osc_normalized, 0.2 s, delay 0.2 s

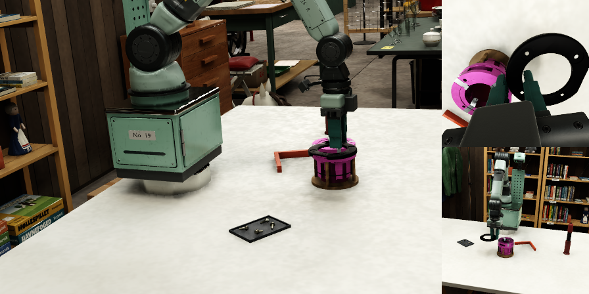R 451 19 133, 0 1 -100, -8 -100 -1, 26. Camera 847 -1475 603, -41 86 -29, 91 40 -8

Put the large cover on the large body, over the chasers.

[-0.039, 0.151, 0.003, -0.013, -0.002, -0.096, 1.00]
